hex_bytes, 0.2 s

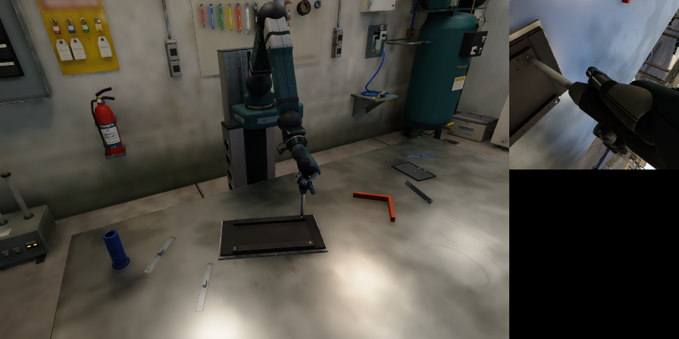R 107 440 687, -45 49 -75, 89 35 -30, 0, tips 67 95 78, 22 32 72, 5 33 71. Base. Camera 600, -2 47 88, 100 5 0

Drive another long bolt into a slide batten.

800800800800800800FFF800800800800800800800800800800800800
